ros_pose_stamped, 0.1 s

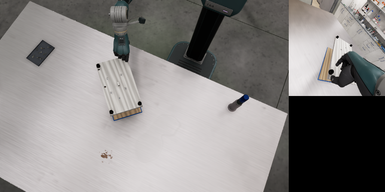R 467 -303 202, 0 0 -100, 87 49 0, 21, tips 15 22 124, 15 72 126, 7 44 74, -10 40 66, -21 39 60. Base. Camera 943 26 1310, -28 -13 -95, -44 90 1
pose: {position: {x: 0.4670, y: -0.3026, z: 0.2022}, orientation: {x: -0.506, y: -0.862, z: -0.001, w: 0.001}}
gripper: {position: 0.0214}
thumb: {thumb_x: 0.0150, thumb_y: 0.0215, thumb_z: 0.1243}
index: {index_x: 0.0151, index_y: 0.0723, index_z: 0.1255}
middle: {middle_x: 0.0066, middle_y: 0.0437, middle_z: 0.0744}
ring: {ring_x: -0.0096, ring_y: 0.0402, ring_z: 0.0661}
little: {little_x: -0.0208, little_y: 0.0387, little_z: 0.0595}
base: {forward: 0.0000, left: 0.0000, turn_left: 0.000}

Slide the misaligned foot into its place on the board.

pose: {position: {x: 0.4676, y: -0.3027, z: 0.1939}, orientation: {x: -0.506, y: -0.862, z: 0.005, w: 0.000}}
gripper: {position: 0.0216}
thumb: {thumb_x: 0.0150, thumb_y: 0.0209, thumb_z: 0.1243}
index: {index_x: 0.0151, index_y: 0.0718, index_z: 0.1255}
middle: {middle_x: 0.0065, middle_y: 0.0430, middle_z: 0.0739}
ring: {ring_x: -0.0096, ring_y: 0.0403, ring_z: 0.0657}
little: {little_x: -0.0207, little_y: 0.0387, little_z: 0.0596}
